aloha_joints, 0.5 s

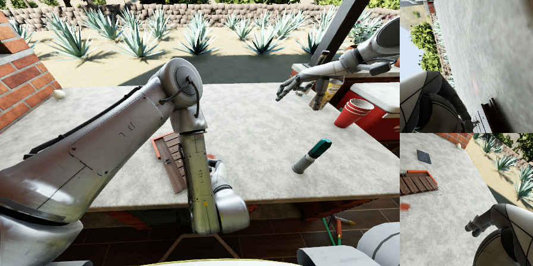R joints 122 101 -113 119 123 -51 -20, 539 -380 280, 0 0 -100, 64 77 0, 104, tips 9 -10 133, 26 112 135, 7 112 136, -11 43 71. L joints 107 -5 -121 132 54 -114 107, 415 -27 49, 56 69 -47, -77 64 2, 0, tips 19 -44 122, 20 -57 123, 7 -47 76, -11 -44 68. Torso joints 615. Base. Camera 135 -7 555, 69 -3 -72, -4 -100 0
[1.876, -0.090, -2.110, 2.303, 0.935, -1.984, 1.860, 0.00, 0.019, -0.044, 0.122, 0.020, -0.057, 0.123, 0.007, -0.047, 0.076, -0.011, -0.044, 0.068, 2.129, 1.760, -1.976, 2.071, 2.140, -0.883, -0.341, 1.00, 0.009, -0.010, 0.133, 0.026, 0.112, 0.135, 0.007, 0.112, 0.136, -0.011, 0.043, 0.071, 0.615, 0.000, 0.000, 0.000]

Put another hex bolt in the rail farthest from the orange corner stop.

[1.851, -0.073, -2.098, 2.305, 0.918, -2.010, 1.834, 0.00, 0.019, -0.046, 0.122, 0.019, -0.055, 0.123, 0.007, -0.047, 0.076, -0.011, -0.044, 0.068, 2.128, 1.761, -1.958, 2.066, 2.146, -0.898, -0.338, 1.00, 0.009, -0.010, 0.134, 0.026, 0.112, 0.135, 0.007, 0.112, 0.136, -0.011, 0.043, 0.070, 0.609, 0.000, 0.000, 0.000]
